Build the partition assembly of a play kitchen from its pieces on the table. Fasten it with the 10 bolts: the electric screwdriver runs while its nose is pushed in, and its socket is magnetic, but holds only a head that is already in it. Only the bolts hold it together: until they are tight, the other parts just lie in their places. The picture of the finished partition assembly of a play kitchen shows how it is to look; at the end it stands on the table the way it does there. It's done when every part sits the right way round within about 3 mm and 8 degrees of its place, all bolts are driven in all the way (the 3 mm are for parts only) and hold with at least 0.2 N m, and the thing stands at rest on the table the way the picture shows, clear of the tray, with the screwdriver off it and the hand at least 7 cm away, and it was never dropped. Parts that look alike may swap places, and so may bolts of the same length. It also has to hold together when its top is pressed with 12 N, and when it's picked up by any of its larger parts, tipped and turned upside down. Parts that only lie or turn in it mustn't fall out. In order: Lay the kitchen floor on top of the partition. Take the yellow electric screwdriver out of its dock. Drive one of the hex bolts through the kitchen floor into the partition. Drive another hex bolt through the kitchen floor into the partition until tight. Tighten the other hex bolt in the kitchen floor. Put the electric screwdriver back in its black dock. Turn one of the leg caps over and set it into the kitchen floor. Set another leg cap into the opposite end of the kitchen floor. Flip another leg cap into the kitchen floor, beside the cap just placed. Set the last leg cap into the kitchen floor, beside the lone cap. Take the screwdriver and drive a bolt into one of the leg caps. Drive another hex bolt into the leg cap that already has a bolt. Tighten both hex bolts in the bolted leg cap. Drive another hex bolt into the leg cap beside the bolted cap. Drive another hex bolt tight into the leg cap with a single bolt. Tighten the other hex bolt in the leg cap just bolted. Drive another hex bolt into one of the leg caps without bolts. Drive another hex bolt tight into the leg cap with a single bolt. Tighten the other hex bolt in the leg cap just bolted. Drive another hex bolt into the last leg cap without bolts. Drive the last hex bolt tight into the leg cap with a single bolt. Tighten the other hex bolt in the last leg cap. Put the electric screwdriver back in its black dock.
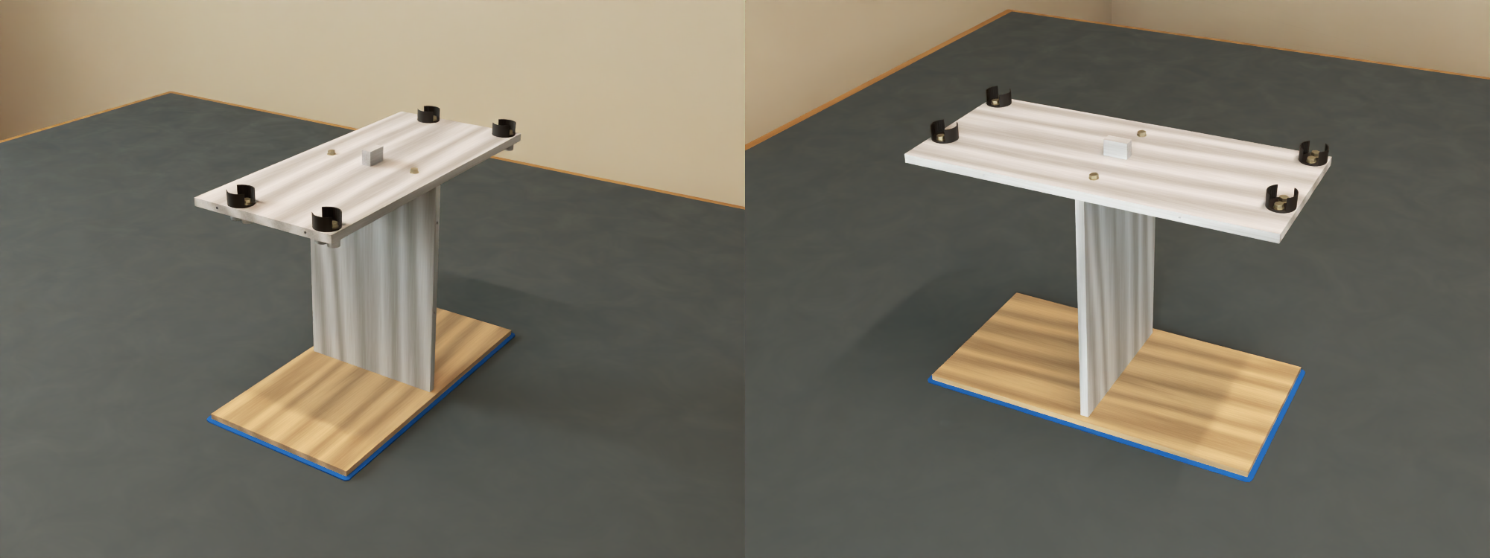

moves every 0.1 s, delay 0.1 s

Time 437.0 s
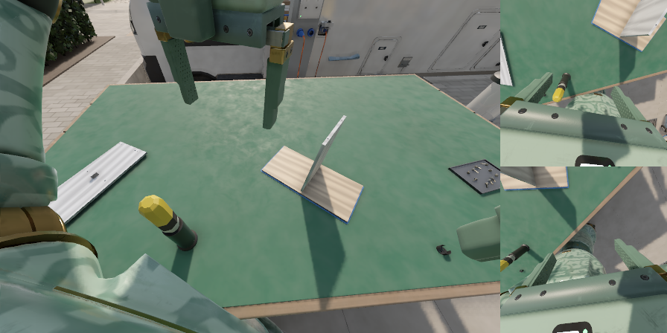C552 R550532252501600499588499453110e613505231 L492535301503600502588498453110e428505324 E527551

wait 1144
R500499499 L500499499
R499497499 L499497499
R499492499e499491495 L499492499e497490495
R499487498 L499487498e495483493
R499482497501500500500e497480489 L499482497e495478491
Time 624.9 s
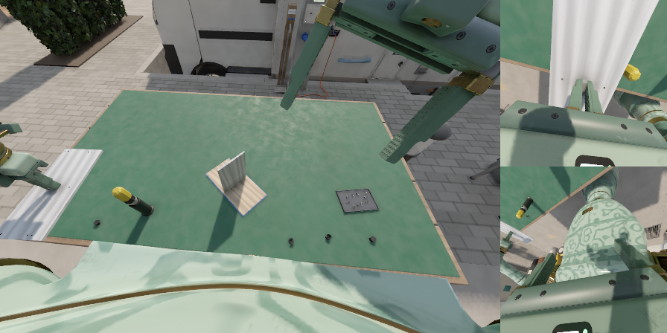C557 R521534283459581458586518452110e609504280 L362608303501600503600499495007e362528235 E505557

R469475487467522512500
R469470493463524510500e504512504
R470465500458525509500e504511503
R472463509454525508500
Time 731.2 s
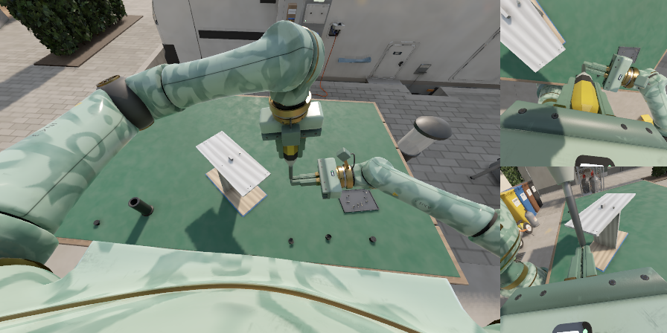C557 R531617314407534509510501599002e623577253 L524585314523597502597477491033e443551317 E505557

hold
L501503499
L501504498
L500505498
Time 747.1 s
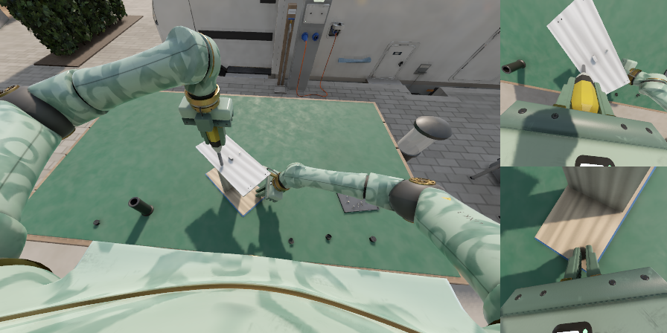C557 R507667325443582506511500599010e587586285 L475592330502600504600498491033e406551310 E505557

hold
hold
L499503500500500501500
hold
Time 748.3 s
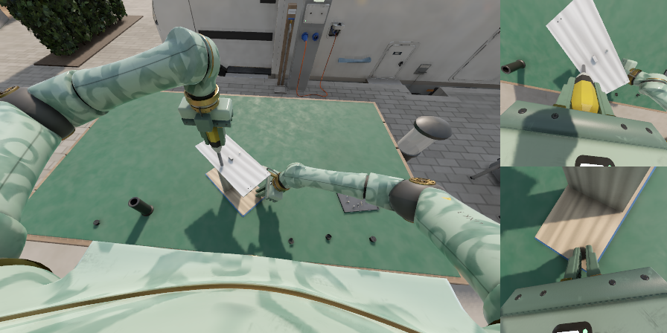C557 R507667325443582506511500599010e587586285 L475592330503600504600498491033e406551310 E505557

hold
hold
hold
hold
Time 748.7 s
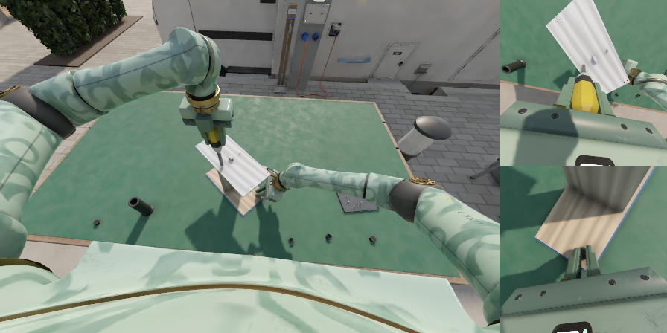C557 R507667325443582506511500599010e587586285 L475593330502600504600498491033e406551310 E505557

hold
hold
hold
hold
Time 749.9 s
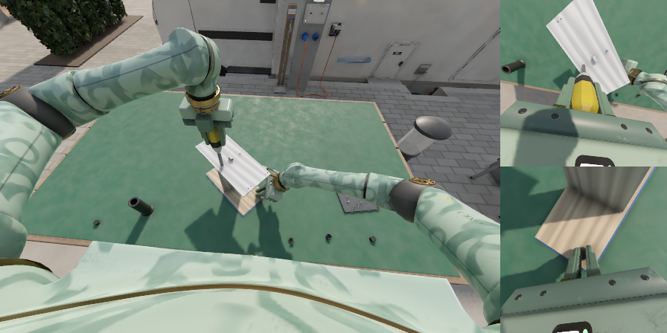C557 R507667325443582506511500599010e587586285 L475593330502600504600498491033e406551310 E505557

hold
L499503499
hold
hold
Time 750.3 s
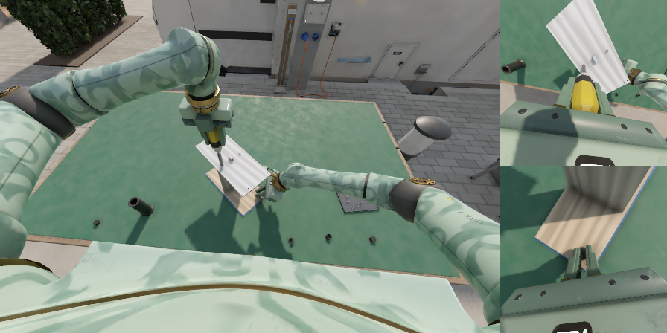C557 R507667325443582506511500599010e587586285 L475593330502600504600498491033e406551310 E505557

L499503500
hold
L500502500
L500502500
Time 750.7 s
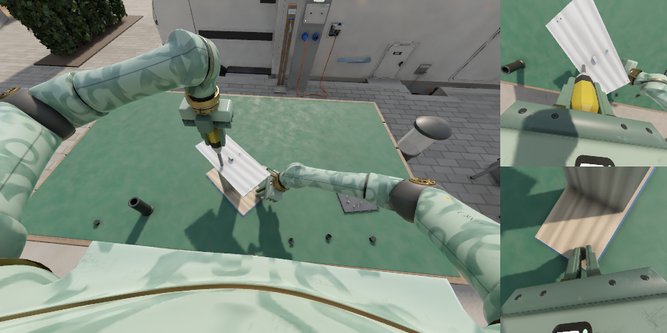C557 R507667325443582506511500599010e587586285 L475593330502600504600498491033e406552310 E505557

hold
hold
L500503500
hold
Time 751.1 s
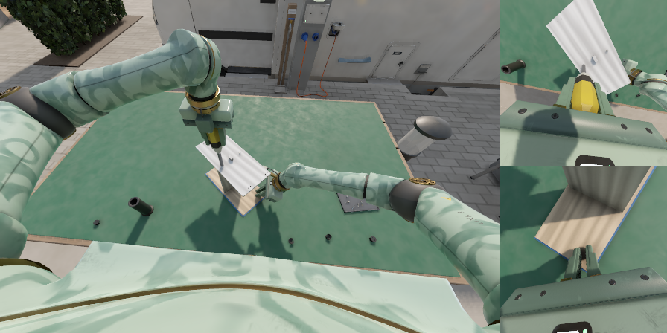C557 R507667325443582506511500599010e587586285 L475593330502600504600498491033e406551310 E505557

hold
L499502501
hold
hold
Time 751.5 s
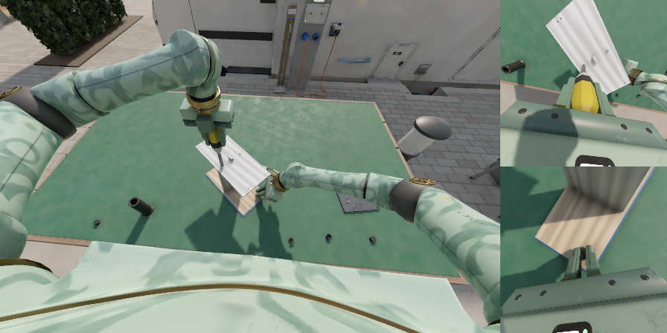C557 R507667325443582506511500599010e587586285 L475593330502600504600498491033e406552310 E505557

hold
L500502499
hold
L500503500
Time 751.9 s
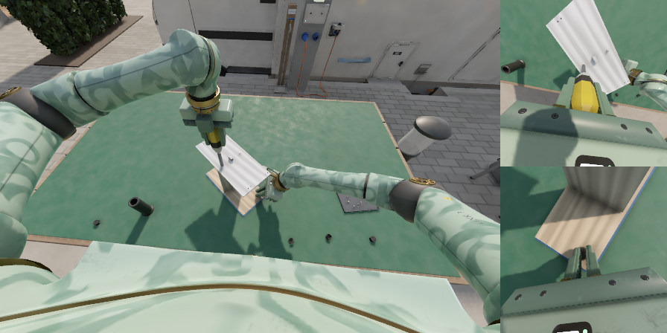C557 R507667325443582506511500599010e587586285 L475593330502600504600498491033e406552310 E505557

L499503500
hold
hold
hold
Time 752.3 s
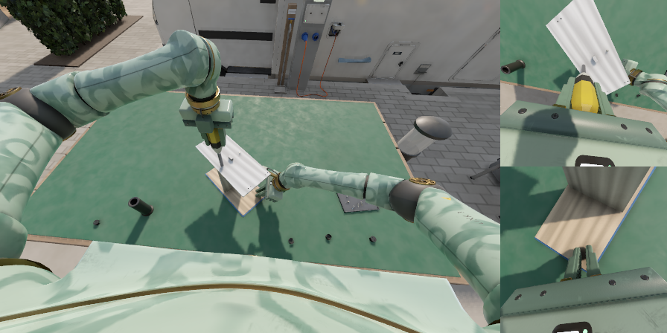C557 R507667325443582506511500599010e587586285 L475593330502600504600498491033e406552310 E505557

hold
hold
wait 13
L499499500
L499494500
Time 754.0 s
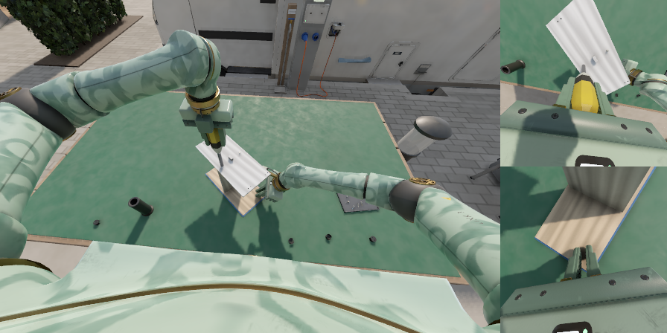C557 R507667325443582506511500599010e587586285 L475593330502600504600498491033e406551310 E505557

L500489502
L503483505
L512484511
L520491517e523498509
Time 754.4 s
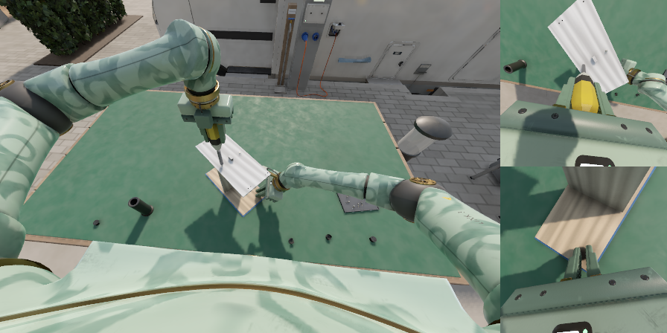C557 R507667325443582506511500599010e588586285 L476589332502600504600499491033e409547312 E505557

L525496522
L527498523
L523502519
L517506514
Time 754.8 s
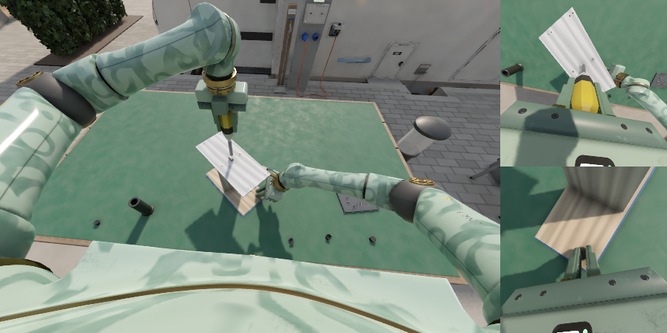C557 R507668325443582506511500599010e587586285 L486588341501600503600499491033e421548316 E505557

L509508507
L503507502
L500504500
L500502499
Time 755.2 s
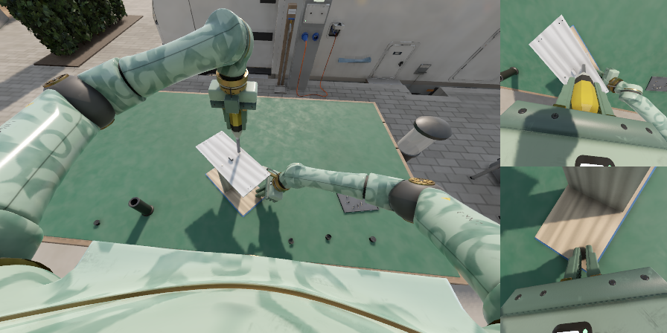C557 R507668325443582506511500599010e587586285 L489591344502600504600499491033e424550316 E505557

hold
L500500499
hold
hold
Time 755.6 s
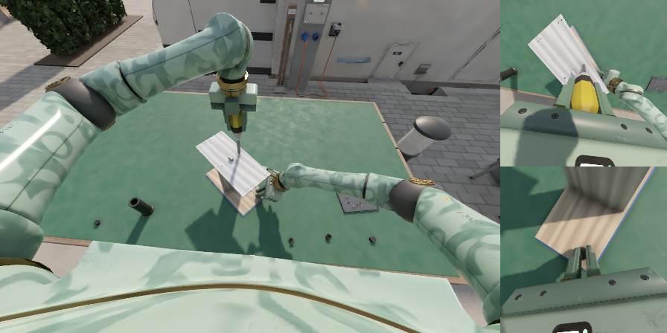C557 R507668325443582506511500599010e587586285 L489592343502600504600499491033e424551316 E505557

hold
L500500501
L501501501
L501501500
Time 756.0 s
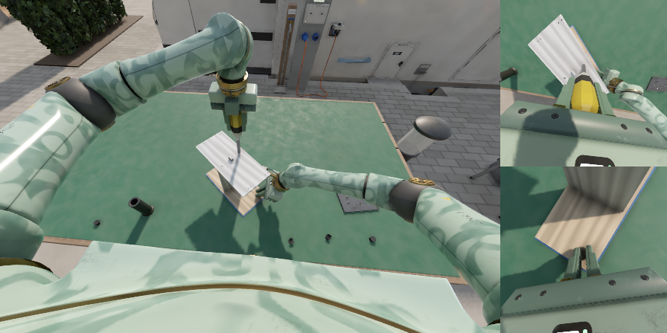C557 R507668325443582506511500599010e587586285 L489592344502600504600499491033e424551316 E505557

L501501499
L500501499
hold
L500501499
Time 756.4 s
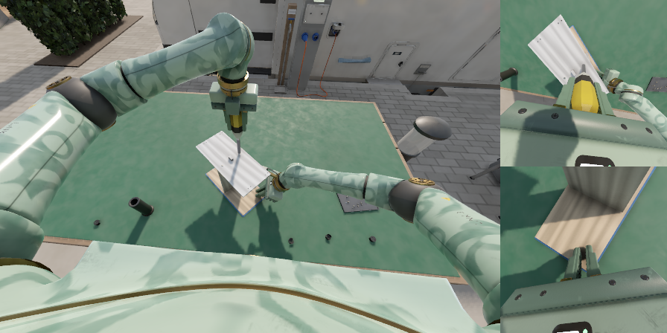C557 R507668325443582506511500599010e587586285 L489592344502600504600499491033e424551316 E505557

hold
hold
hold
hold
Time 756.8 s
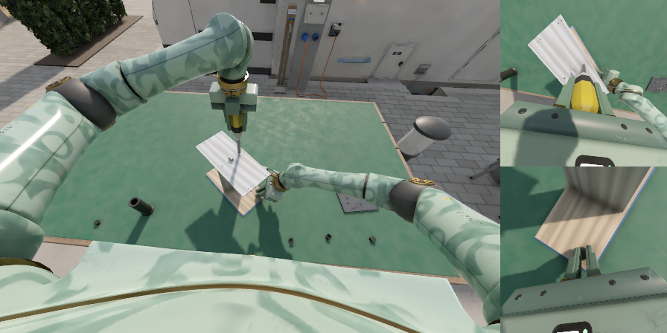C557 R507668325443582506511500599010e587586285 L489592344502600504600499491033e424551316 E505557

hold
L500499499
L501498499
hold
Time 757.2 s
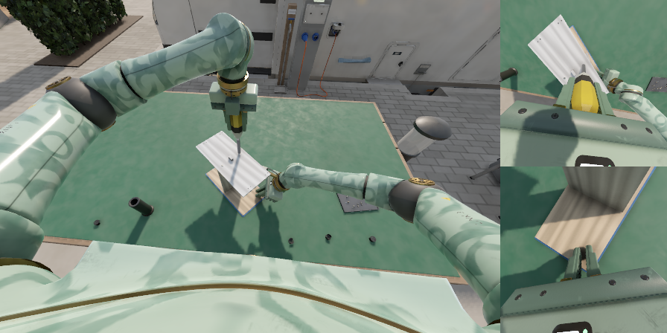C557 R507668325443582506511500599010e587586285 L489592343502600504600499491033e424551316 E505557

L500499500
L499500500
hold
L499500500
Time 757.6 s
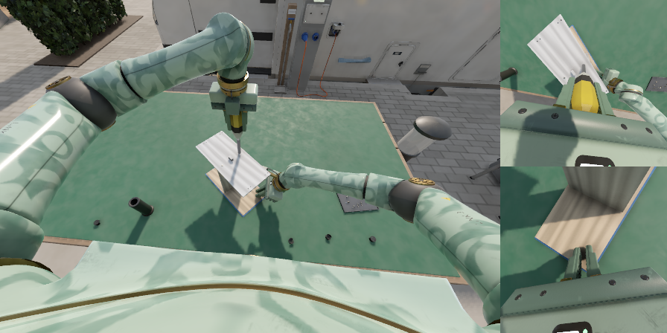C557 R507668325443582506511500599010e587586285 L489592344502600504600498491033e424551316 E505557

L500500501
hold
L501500500
L501501499
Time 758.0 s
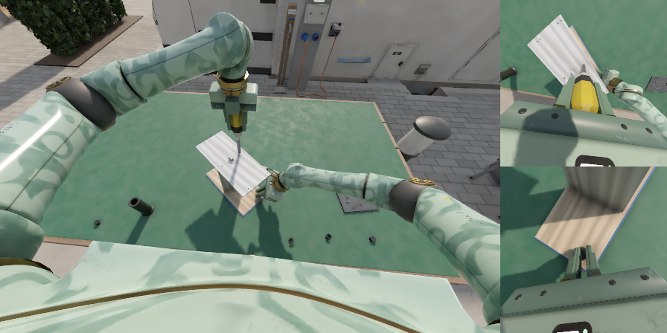C557 R507668325443582506511500599010e587586285 L489592344502600504600499491033e424551316 E505557

hold
L500501499
hold
hold
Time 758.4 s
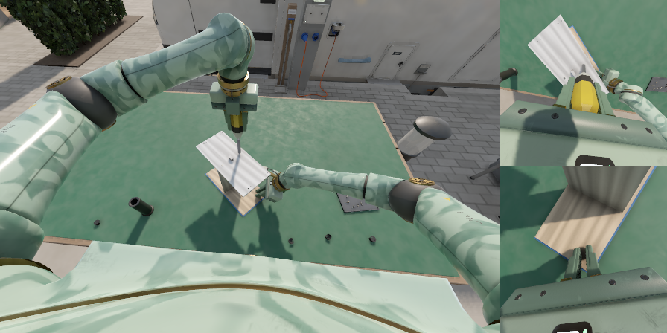C557 R507668325443582506511500599010e587586285 L490592344501600504600499491033e424551316 E505557

L500501500
hold
hold
hold
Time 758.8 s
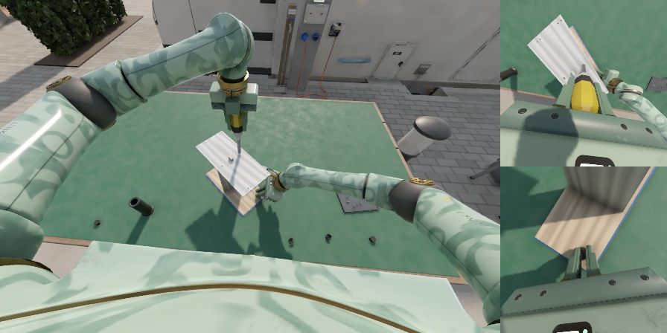C557 R507668325443582506511500599010e587586285 L490592344502600504600499491033e424551316 E505557

hold
L500502500
L500504500
L500506500
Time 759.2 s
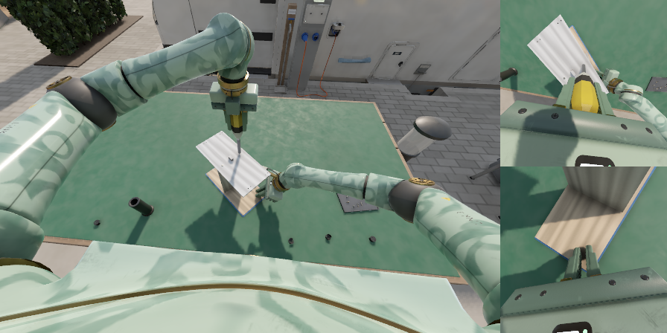C557 R507668325443582506511500599010e587586285 L490592344502600504600499491033e424551316 E505557

L500506499
hold
R500501500 L499504500
L499503500
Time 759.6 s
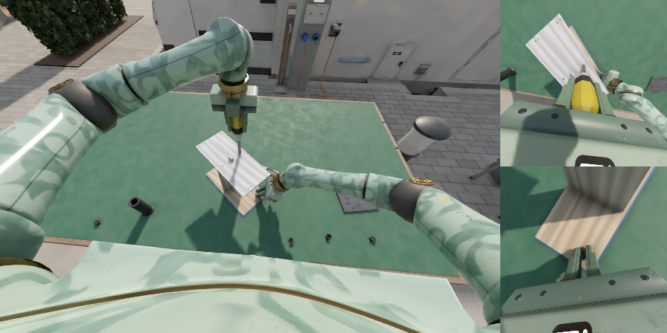C557 R507668325443582506511500599010e587586285 L490593344502600504600498491033e424552316 E505557

hold
hold
hold
hold
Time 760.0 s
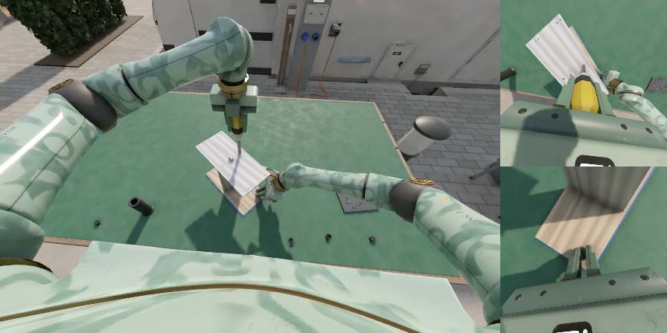C557 R507668326443582506511500599010e587586285 L490593344502600504600498491033e424552316 E505557

hold
hold
L500503500
hold
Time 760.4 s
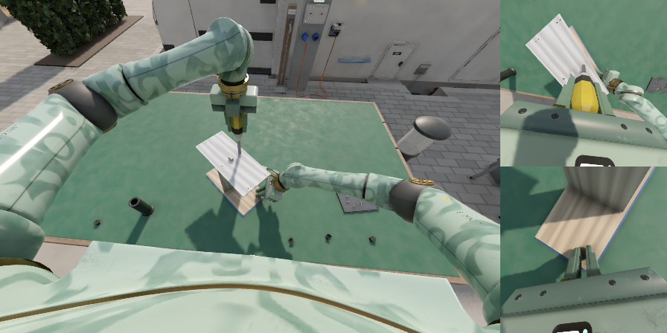C557 R507668326443582506511500599010e587586285 L490593344502600504600498491033e424552316 E505557

hold
hold
hold
hold
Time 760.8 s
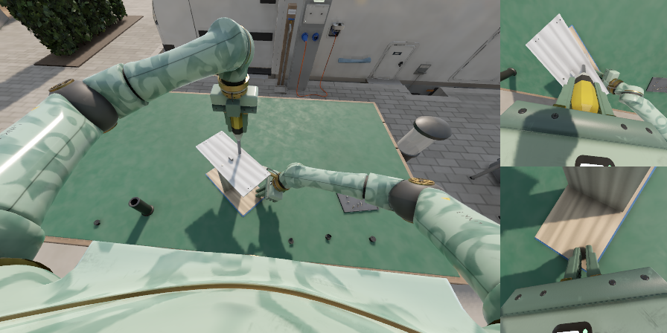C557 R507668326443582506511500599010e587586285 L490593344502600504600499491033e424552316 E505557

L499503500
hold
hold
hold
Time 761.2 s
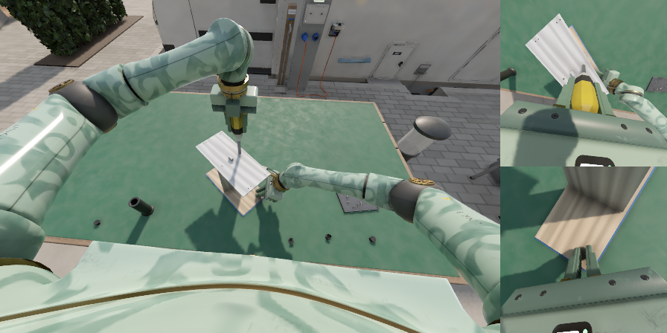C557 R507668326443582506511500599010e587586285 L490593344502600504600498491033e424552316 E505557

hold
hold
L499503500
L500504500
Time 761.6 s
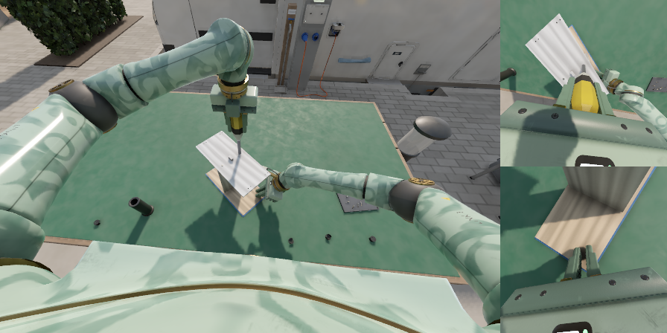C557 R507668326443582506511500599010e587586285 L490593344502600504600498491033e424552316 E505557

hold
hold
hold
hold
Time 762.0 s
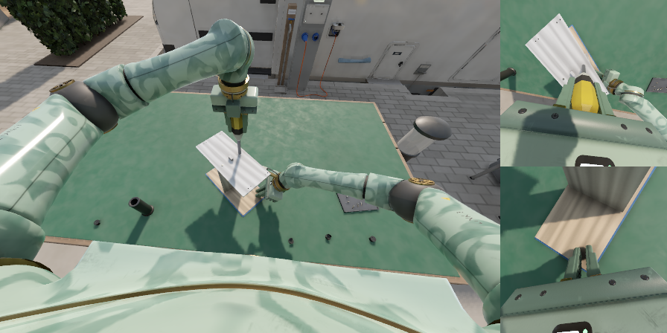C557 R507668326443582506511500599010e587586285 L490594344502600504600499492033e424552316 E505557

hold
hold
hold
hold
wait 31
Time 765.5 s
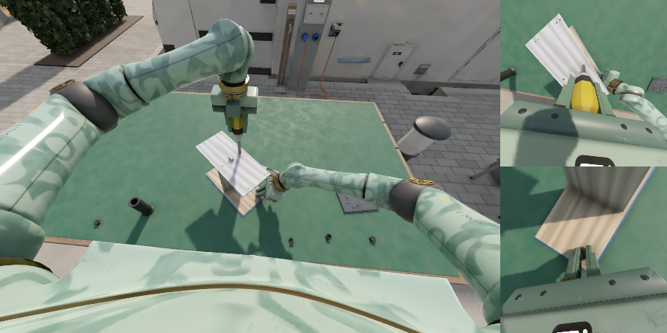C557 R507668326443582506511500599010e587586285 L490594344502600504600499491033e424552316 E505557

hold
hold
hold
hold
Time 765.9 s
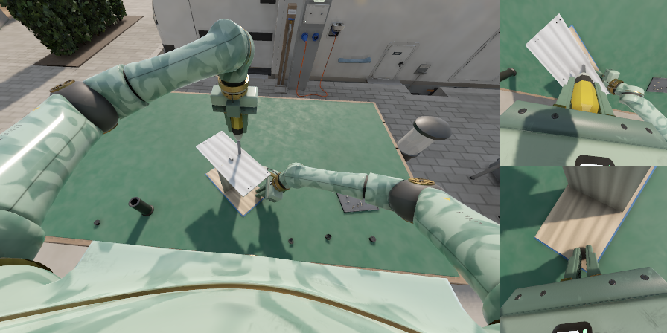C557 R507668326443582506511500599010e587586285 L490594344502600504600499491033e424552316 E505557

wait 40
L500502499
L500500499
L499496499
L499491499e500498501
L498485499
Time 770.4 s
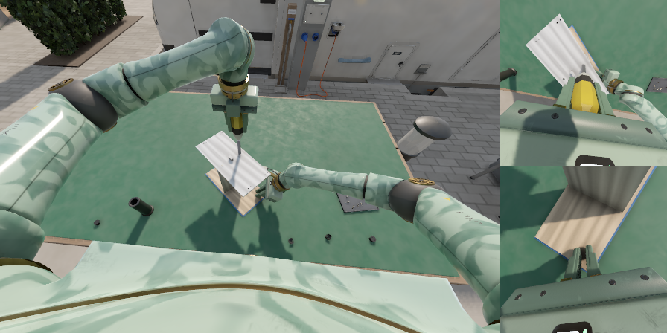C557 R507668325443582506511500599010e587586285 L490593344502600504600499491033e424551316 E505557

L495479497
R501499500 L487478495
R502497499 L478480492
R508493498 L467485488
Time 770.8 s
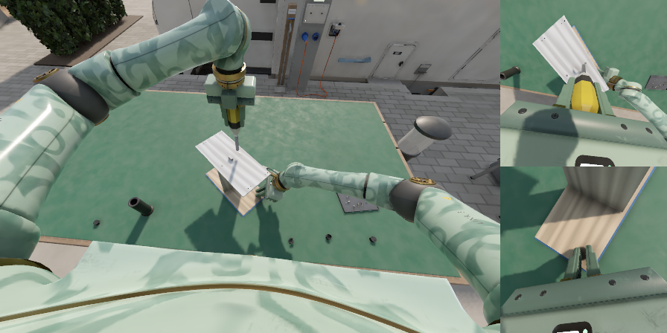C557 R507667325443582506511500599010e588585285 L486585342502600504600499491033e418545315 E505557

R515489496499502499521 L458490485
R525487491497504497500 L454495484e456500482
R533488486495507495500 L453497482
R541492482493509494500e531481491 L452499481
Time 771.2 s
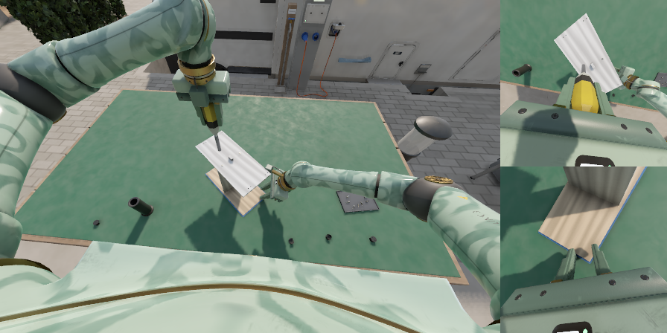C557 R513663324445583506514501599031e594582284 L471581337502600505600498491033e406544310 E505557

R545496480492511493500 L450500482
R548498478492512493500 L449501483
R550497477492513492500 L449501483
R551496476493513492500 L451502483e464504462
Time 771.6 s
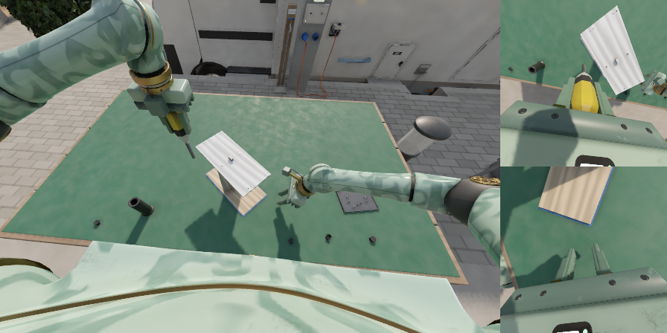C557 R531661316454589506529509595031e608575279 L451582330502600504600498491033e387544298 E505557

R550497477493513492500 L453505483
R549498478493513492500 L453508482
R549498479494513492500 L452508482
R549497480495513492500 L452509484
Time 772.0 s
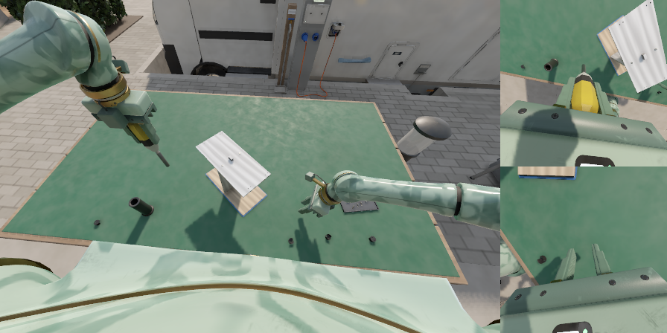C557 R552660307466594504548514586031e620569269 L431585323502600504600498491033e373545282 E505557

R549497480495513492500 L453511486
R548496481495513492500 L455513486
R548495481495514492500 L456516485
R548495480496514492500 L460521486
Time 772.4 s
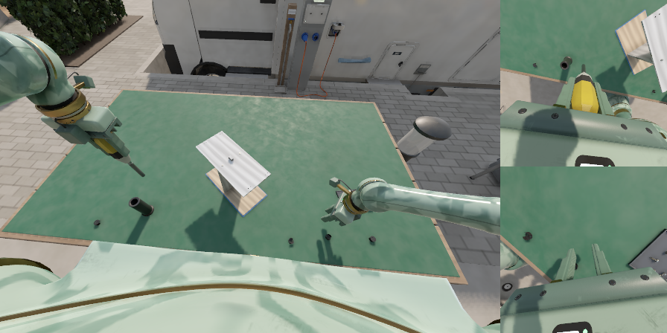C557 R573659299477597503566513574031e628562258 L411590317502600504600499491032e364541262 E505557

R549495479496514492500 L465526487
R550496478497514492500 L473528489
R552497477497514491500 L482526492
R548499479498513492500 L490520496
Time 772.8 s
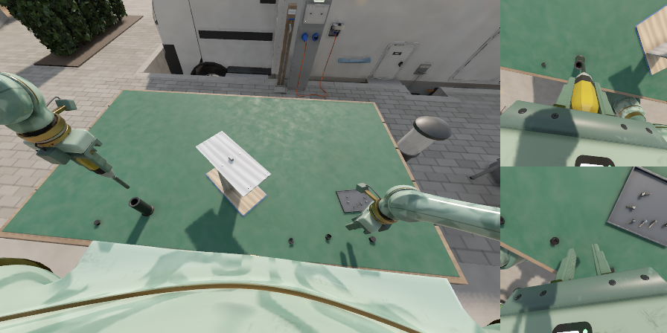C557 R594657290489599502581508559031e634555246 L397600312502600504600499490033e361535249 E505557

R541501482498512493500 L496513499
R531504487499509494500 L499506500
R520507491499506496500
R511508494
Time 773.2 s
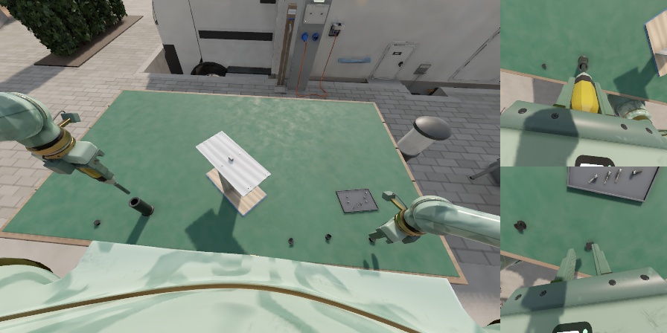C557 R611657283500600500590500544031e636551238 L394607311501600504600499490033e361535248 E505557

R505507497500501499500
R501505498
hold
hold
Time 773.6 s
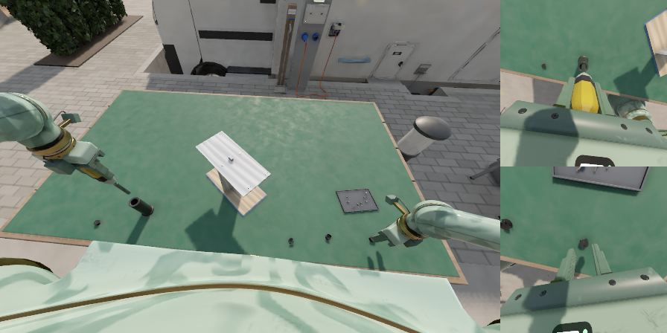C557 R614660281501600500591499541031e636552238 L394607311501600504600499490033e361535248 E505557

hold
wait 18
R500500500500500500497 L500500499
R500503500500500500507 L500503497
R500507499 L500507495
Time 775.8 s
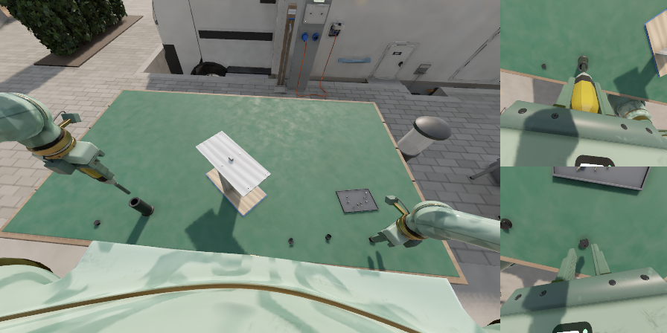C557 R614660281501600500591499541028e636552238 L394607311501600504600499490033e361535248 E505557

R500513499500501500500 L500514492
R500516499e497507511 L499521491
R501515500 L499530492
R501511500 L499535495
